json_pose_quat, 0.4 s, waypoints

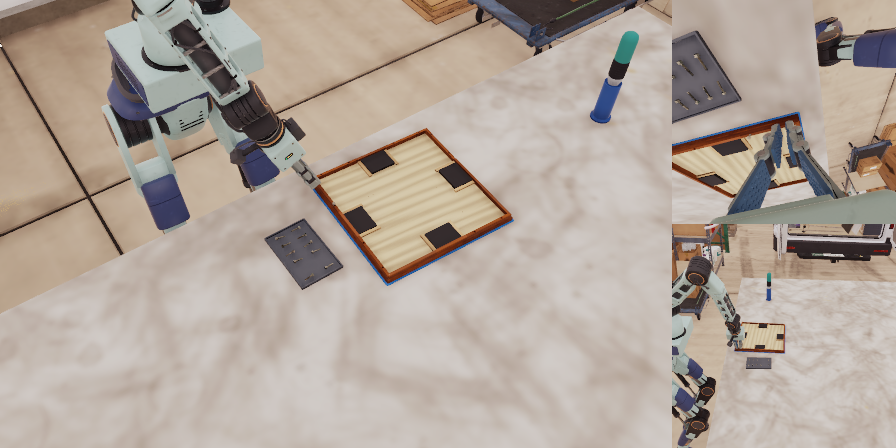R 363 110 56, 2 42 -91, -100 6 0, 9. Base. Camera 1208 -375 1099, -53 34 -78, 56 83 -1
{"arm": {"position": [0.363, 0.110, 0.056], "rotation": [0.157, -0.671, 0.709, 0.151], "gripper": 0.009}, "base": [0.000, 0.000, 0.000]}

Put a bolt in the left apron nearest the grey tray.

{"arm": {"position": [0.391, 0.079, 0.076], "rotation": [0.030, -0.695, 0.718, 0.035], "gripper": 0.015}}
